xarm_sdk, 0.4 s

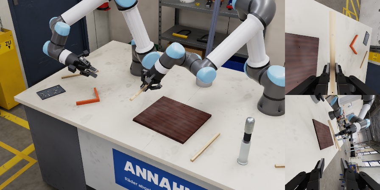R 536 -410 219, -13 94 -33, 29 35 89, 42. L 461 -136 174, 9 -56 -82, 2 -82 57, 12. Camera 1658 630 1026, -71 -46 -54, -54 84 -2
right.set_servo_cartesian([536.1, -410.1, 218.9, 110.3, -18.8, -178.6])
right.set_gripper_position(416)
left.set_servo_cartesian([461.3, -135.5, 174.4, 145.4, -3.4, 3.7])
left.set_gripper_position(115)

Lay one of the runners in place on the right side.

right.set_servo_cartesian([496.7, -498.6, 199.4, 126.6, -23.0, -186.8])
left.set_servo_cartesian([436.4, -140.1, 131.0, 163.0, -2.3, -1.1])
left.set_gripper_position(0)
